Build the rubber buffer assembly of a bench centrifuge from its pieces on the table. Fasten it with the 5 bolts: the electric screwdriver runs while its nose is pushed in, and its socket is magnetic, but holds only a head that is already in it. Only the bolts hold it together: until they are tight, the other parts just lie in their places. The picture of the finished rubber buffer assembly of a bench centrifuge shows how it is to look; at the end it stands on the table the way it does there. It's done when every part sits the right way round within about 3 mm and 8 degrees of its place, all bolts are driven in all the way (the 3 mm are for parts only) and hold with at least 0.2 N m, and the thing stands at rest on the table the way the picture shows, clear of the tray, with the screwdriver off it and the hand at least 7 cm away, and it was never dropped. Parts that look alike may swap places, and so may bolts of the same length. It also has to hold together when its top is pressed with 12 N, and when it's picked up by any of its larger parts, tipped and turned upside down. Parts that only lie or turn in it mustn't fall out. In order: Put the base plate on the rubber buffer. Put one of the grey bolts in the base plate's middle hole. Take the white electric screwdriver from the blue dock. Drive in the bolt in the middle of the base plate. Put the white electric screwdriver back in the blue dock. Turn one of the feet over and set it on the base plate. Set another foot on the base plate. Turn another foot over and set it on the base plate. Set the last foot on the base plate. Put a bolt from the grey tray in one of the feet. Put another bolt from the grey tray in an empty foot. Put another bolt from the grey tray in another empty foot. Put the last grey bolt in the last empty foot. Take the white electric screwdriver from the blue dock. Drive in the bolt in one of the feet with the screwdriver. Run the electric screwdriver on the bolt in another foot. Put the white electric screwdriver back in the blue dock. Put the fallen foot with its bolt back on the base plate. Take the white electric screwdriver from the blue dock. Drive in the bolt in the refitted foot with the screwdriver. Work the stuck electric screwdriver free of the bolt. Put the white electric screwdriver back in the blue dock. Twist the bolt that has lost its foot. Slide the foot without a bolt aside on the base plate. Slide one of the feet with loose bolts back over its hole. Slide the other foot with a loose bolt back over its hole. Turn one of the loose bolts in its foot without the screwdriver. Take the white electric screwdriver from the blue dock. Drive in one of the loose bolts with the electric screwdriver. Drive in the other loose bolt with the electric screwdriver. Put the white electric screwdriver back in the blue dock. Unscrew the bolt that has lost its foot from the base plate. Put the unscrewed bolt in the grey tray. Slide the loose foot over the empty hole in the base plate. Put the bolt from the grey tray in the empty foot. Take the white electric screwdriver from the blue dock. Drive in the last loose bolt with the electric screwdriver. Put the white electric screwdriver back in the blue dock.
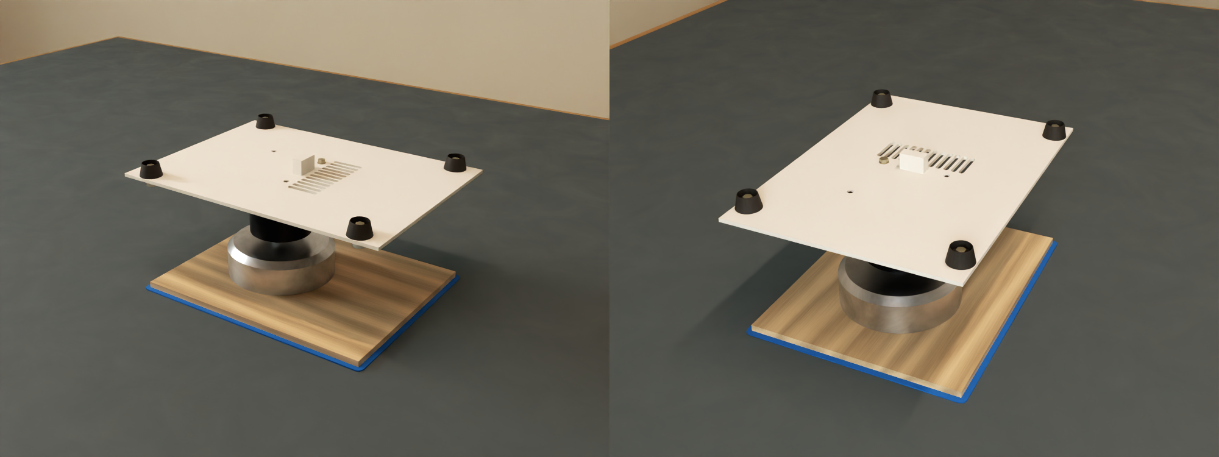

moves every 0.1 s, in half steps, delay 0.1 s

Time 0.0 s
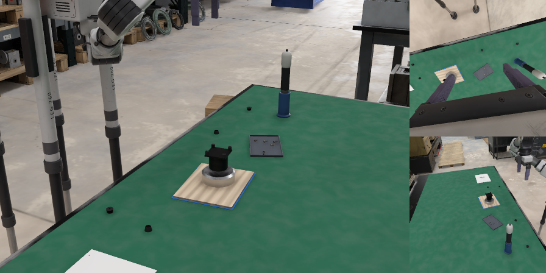C524 R496579634500600500545500589110e445561572

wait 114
R500496500
R500486500
R500472500e500472500
R500458500e500454497
R500446500e501440496
R500440500e501436496
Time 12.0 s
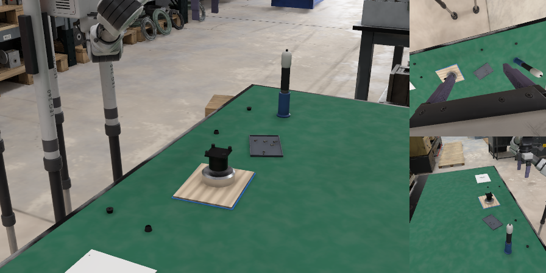C524 R496572634500600500545500589110e445554572

R500432500e501428496
R500428500e502422494
R500428500e504422491
R500434500e507424488
R500442500e508430483
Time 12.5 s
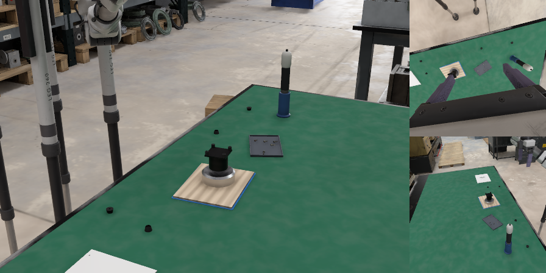C524 R496555634500600500545500589110e444538574

R500452500e509438482
R500466500e510450480
R500482500e509466482
Re508480483
hold
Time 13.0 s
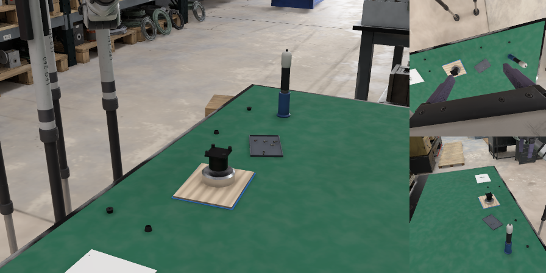C524 R496546634500600500545501589110e445528572

hold
hold
hold
hold
hold
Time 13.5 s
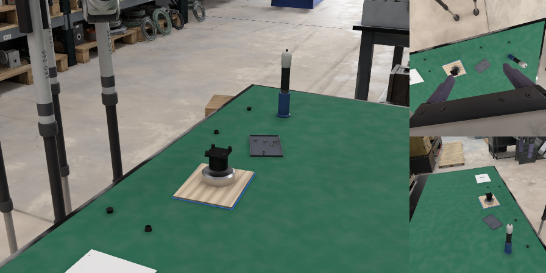C524 R496546634500600500545500589110e445528572

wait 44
B501498500
B503492500
B507483500
B510474500
B513467500
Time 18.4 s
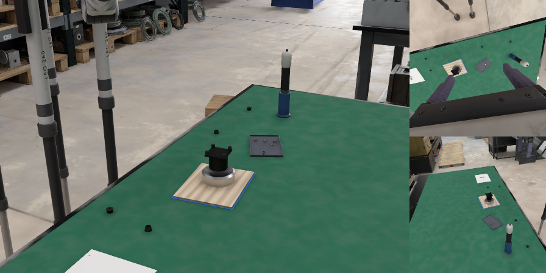C524 R496546628500600500545501589110e444528566

B515462500
B516459500
B516459500
B516461500
B514465500
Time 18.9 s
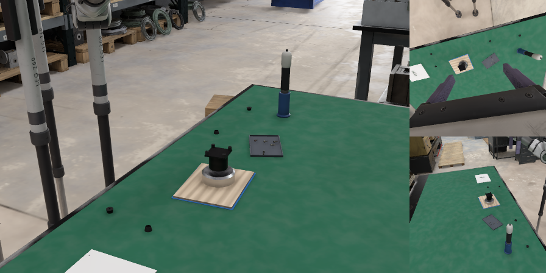C524 R494546607500600500545500589110e442528545

B512471500
B508479500
B505488500
hold
hold
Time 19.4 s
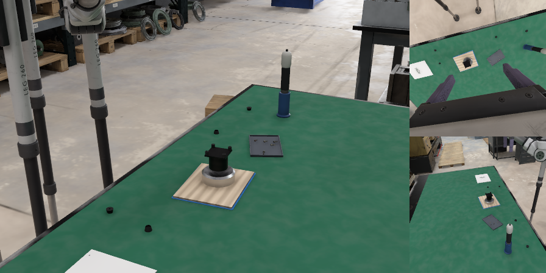C524 R493546597500600500545500589110e441528535

hold
hold
hold
hold
hold
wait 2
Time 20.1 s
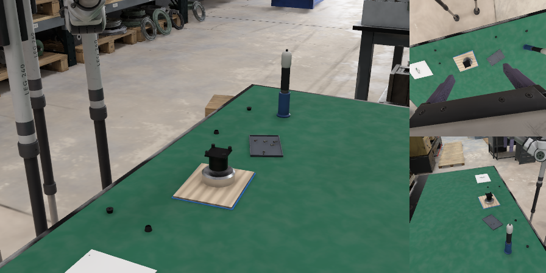C524 R493546597500600500545500589110e441528535

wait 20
R501502498
R502506491500506500500
R503514480500514500500
R505528466500530500500
R507542458500544500500
R507560448500564500500
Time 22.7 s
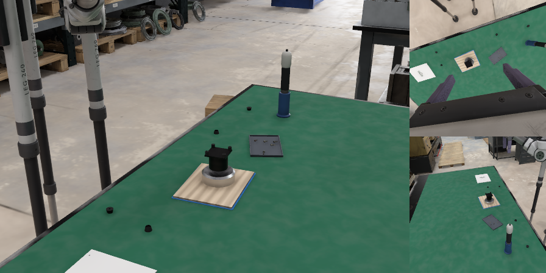C524 R494550592500600500557500582110e436530532

R508572443500578500500
R509582442500588500500e437502487
R511584443500592500500
R509586444500594500500
R508586446498596499500
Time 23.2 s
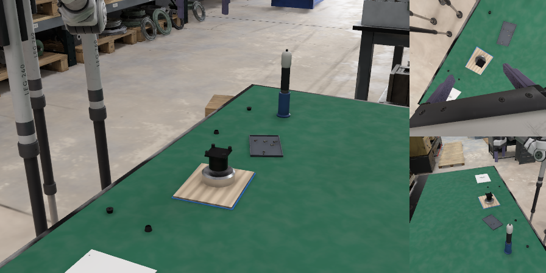C524 R496569578499600500597501525110e422531529

R509586449498596499500e472526487
R507586450500594500500
R508586453501594498500e482528487
R508586453498594499500e483522490
R505586456498594499500e490546483
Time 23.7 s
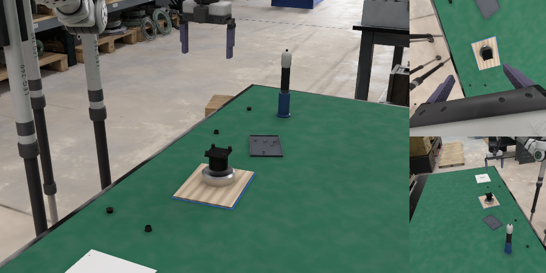C524 R498591566499600501584501445110e417537526

R507592458500594500500
R506594462500596500500
R504596465500594500500
R506594472498590499500
R509592474498584499500
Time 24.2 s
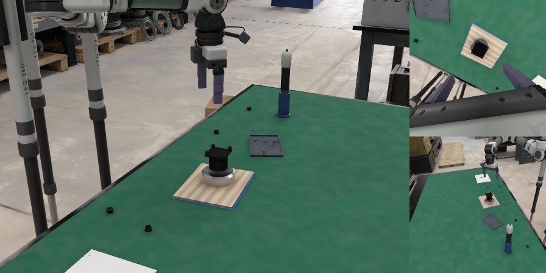C524 R500614556499600501517501402110e416545523

R508582479498572499500
R506568485500556500500e508534493
R503550490500536500500
R503534492500522500500
R501518496
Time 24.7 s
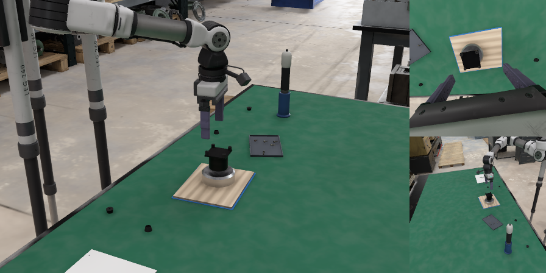C524 R501632552499600501468501405110e419552522

hold
hold
hold
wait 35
R498500496
R494498485
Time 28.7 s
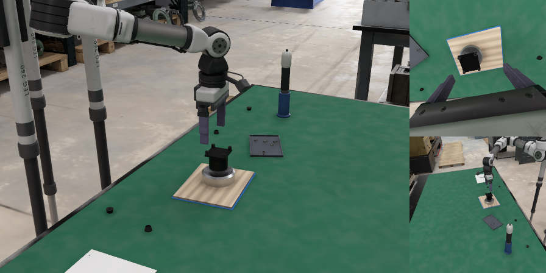C524 R501633551500600501466501406110e419552522

R485494471500502500495
R473490452
R464488435498502499488
R454492415
R446498402500502500492
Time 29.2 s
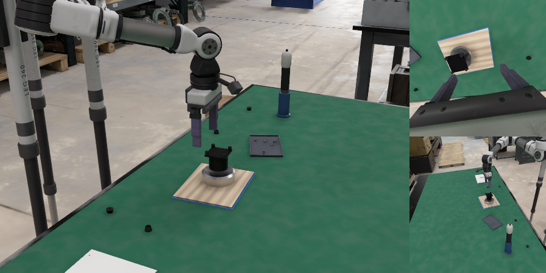C524 R494631538500600500465500406098e408551522

R441502395
R438502396500504500492
R442502398
R444504398500504500492
R443510397
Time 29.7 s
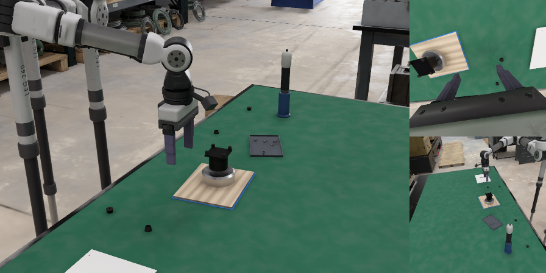C524 R480632512500600501462501407074e393552525

R440514394499502502492
R436514392497502500500
R436514392498504499492
R438518393
R441522393500504500492
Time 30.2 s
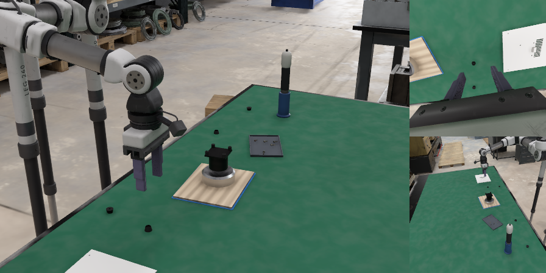C524 R464635485501600501460501408058e386557526

R445524393
R447528395499502502492
R448534396497502500500
R448544403497502500493
R451556415498502499500
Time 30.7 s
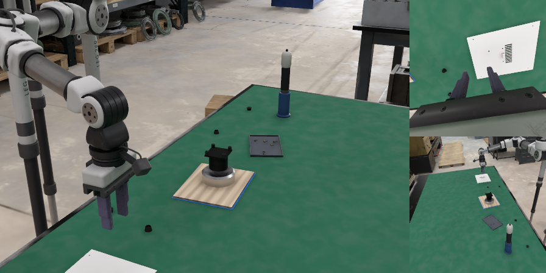C524 R451643459500600501458501409035e390566524

R457562430500502500495
R466562442
R475554454497502500500
R484540468497502500500
R490526483
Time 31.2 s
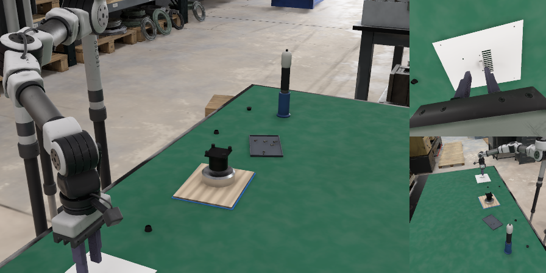C524 R442657446501600501457501410030e399577522

hold
R498504499
hold
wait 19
R501502498500500500492
R503510500
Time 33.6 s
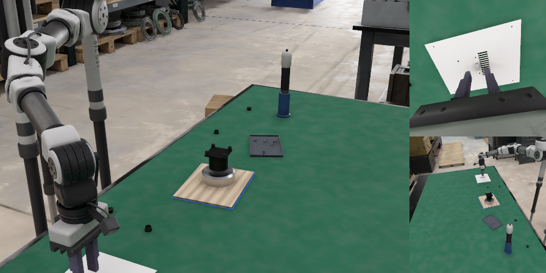C524 R442659445501600500457500410030e400578522

R506522499
R506534499
R506540499
R503534500
R500522500
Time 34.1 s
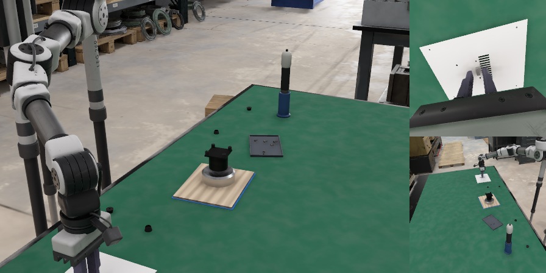C524 R443666445501600500457501410022e403582522

R498508499
hold
hold
R500500500500500500478
hold
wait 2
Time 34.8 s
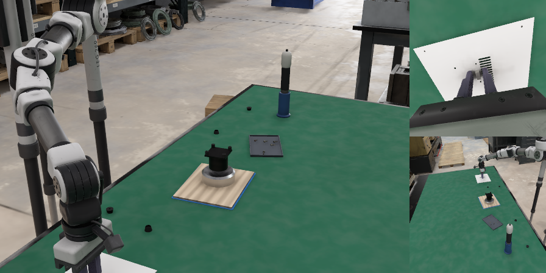C524 R443667444500600500457500410019e404583522

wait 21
R500496500
R500490500
R500480500
R502468501
R504454505
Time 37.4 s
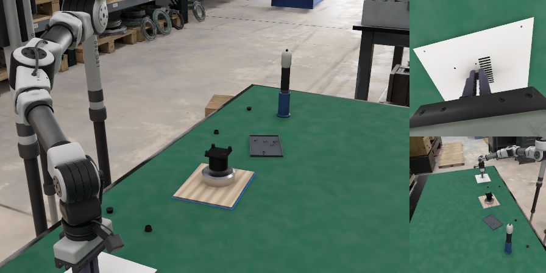C524 R443666444500600500457501410007e403581522

R508440513
R513432522
R518424529
R521420536500498500500
R525422544
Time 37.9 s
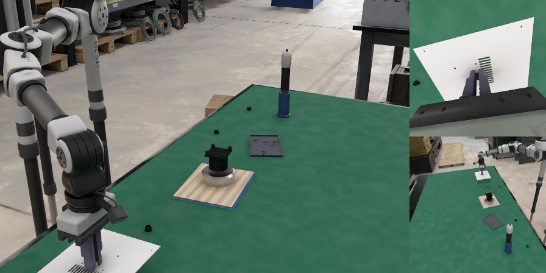C524 R446651449500600500457500410007e395571522

R531428556
R538436566503498500500
R539442572
R542448574500496500500
R541452576
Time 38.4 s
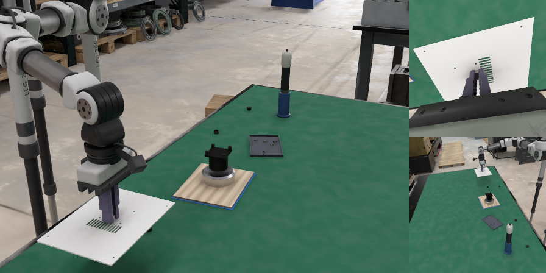C524 R454636464500600500458500409007e388559525

R543456575
R542462574501498498500e492480504
R545468579
R548472586
R550476586502498501500
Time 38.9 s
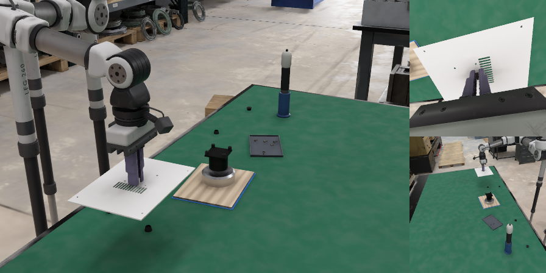C524 R465627483500600500460500409007e386553526

R553478583502496501500
R551482581
R549486585501498498500
R548490586501498498500
R548494586
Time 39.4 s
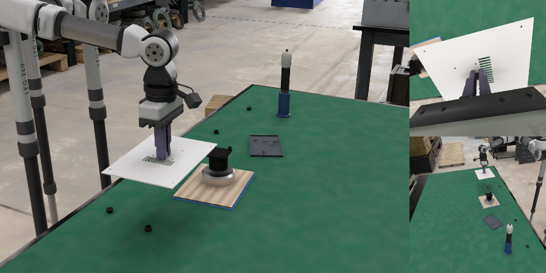C524 R477624505500600500461500408007e391548526

R546500585500498500500
R546504585500496500500
R544508584
R546512582
R544520581501498498500
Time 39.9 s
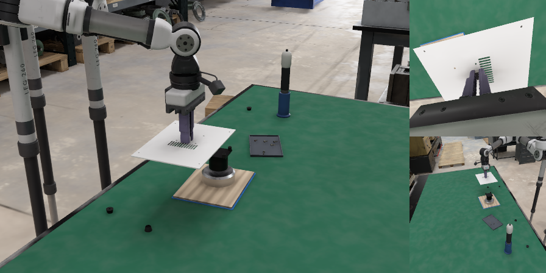C524 R488625526500600500463500407007e402547524

R543528580
R539536575
R538540569500498500500
R534542561
R528538549
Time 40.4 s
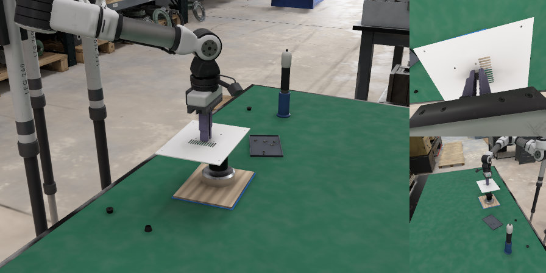C524 R499635544500600500464500407007e416552522

R522532534500498500500
R514524521
R506514512
hold
hold
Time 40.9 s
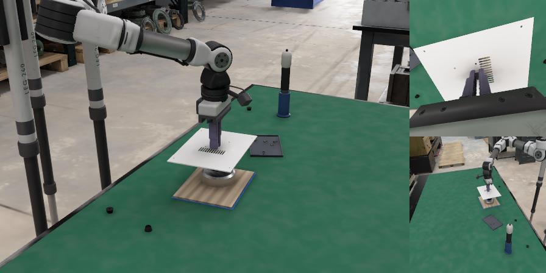C524 R503642551500600500465500406007e422555522

R500494500
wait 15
R500496500
R501500498
R502504497
R502506497
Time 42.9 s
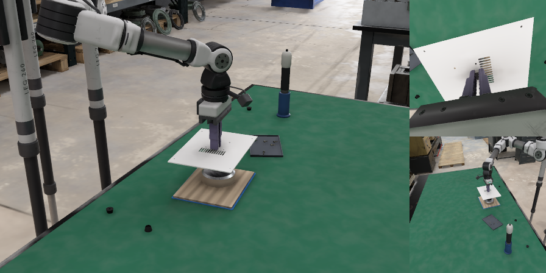C524 R503643551500600500465500406007e423556522

R501504498
R500502500
hold
R499498502
R497498500
hold
R498498499
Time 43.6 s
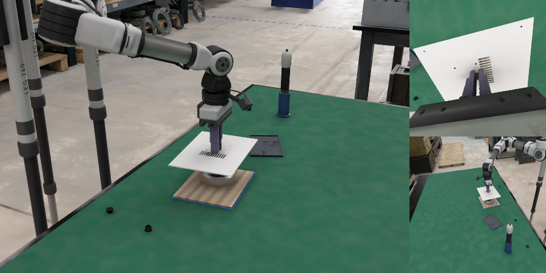C524 R503645551500600500465500406007e423556522

R501498498
hold
R503498500500500500500
R504498501
R502498501
hold
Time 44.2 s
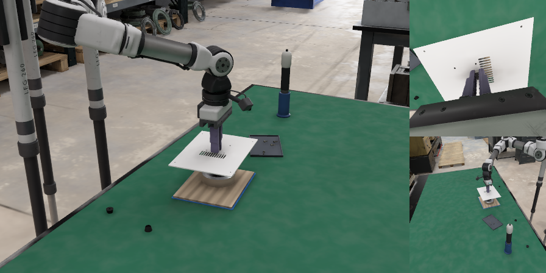C524 R503645551500600501465501406007e423557522

R500498500
hold
hold
R500498500
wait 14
R500502500500500500518
hold
hold
hold
hold
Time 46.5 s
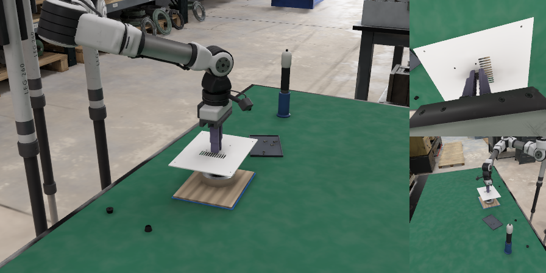C524 R503645551500600501465501406014e423557522

hold
hold
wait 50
R500498500
R500494500
R500490500
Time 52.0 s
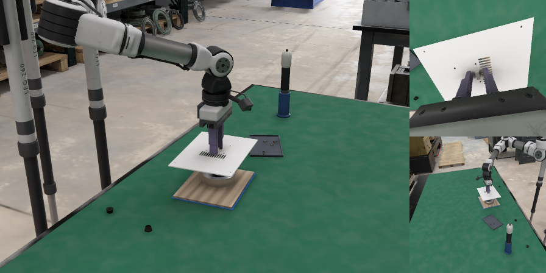C524 R503645551500600501465501406025e423556522

R499484502
R504478508498504499500
R511474518498508499509
R525474536500516497500
R536474552500524497521
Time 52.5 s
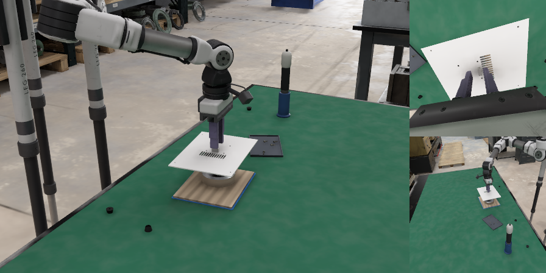C524 R505640553501600500462500408025e425554522

R547478571498534496500
R554482581496544495535
R560490590495550494500
R561494591495554494521
R563498593495556494500
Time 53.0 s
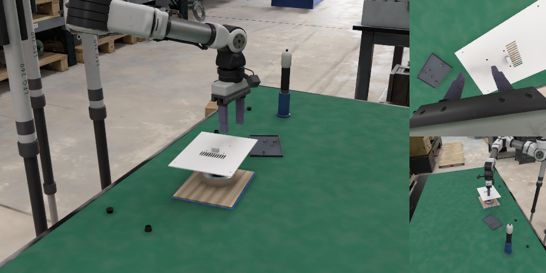C524 R517635572504600496432500426067e445551528

R564504591494556495515
R564516591494556495500e609516558
R562526590494556495512
R556536588492554497500
R548542582492548497509
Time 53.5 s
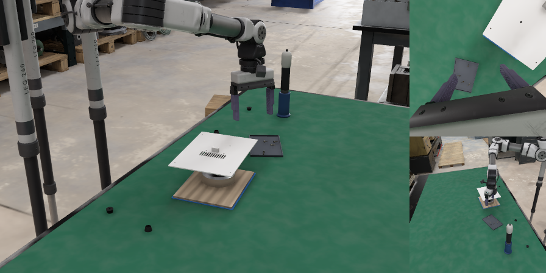C524 R533639595504599488406500466101e472555543

R541546569494540498500
R533544553496530499500
R522536534497520498500
R510526520498510499500
R504512508
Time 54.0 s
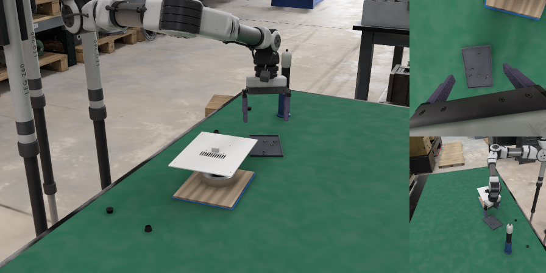C524 R541649609501598483400500494110e485562555

hold
hold
hold
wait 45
R503502500500494500500
R504504501501484498488
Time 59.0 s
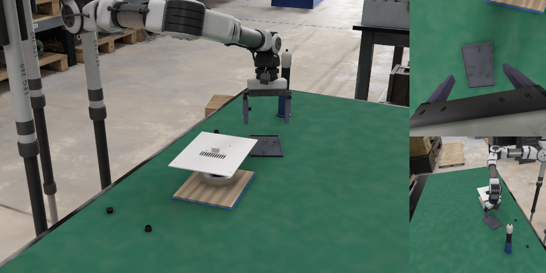C524 R541650609501599483400500494110e485562555

R507508500503468500500
R509512502504452501473
R512516501506434502500
R510520503508420503466
R508524503508412506500
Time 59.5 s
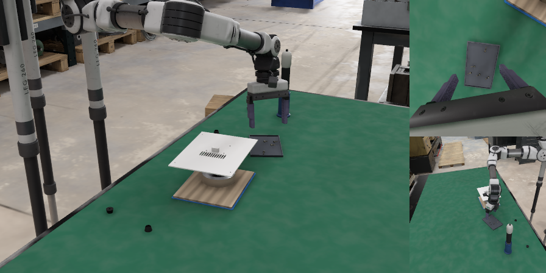C524 R543653610506599488410500456080e483564553

R506526502508410506480
R504524501505410506500
R503524502504408508484
R503526502504410508500
R504528501502414507486
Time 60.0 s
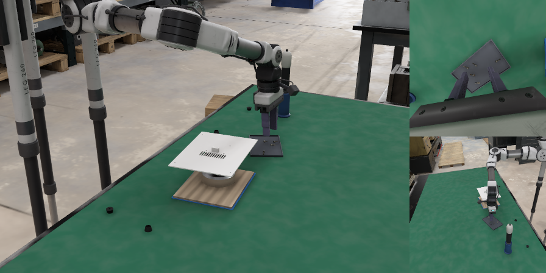C524 R545659610505600498467500406037e482568552

R503526500502424507500
R500522500501438506500
R498518499499456504500
R500514500498472503500
R500508500499486502500
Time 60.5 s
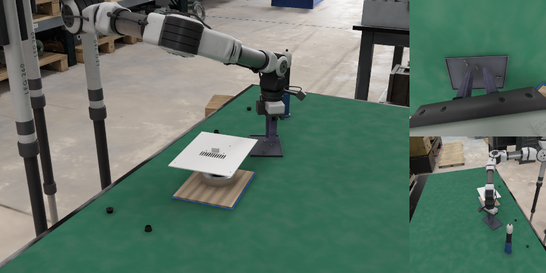C524 R545665610500600501520501402024e484572554

hold
hold
hold
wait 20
R500502500500500500494
R500506500
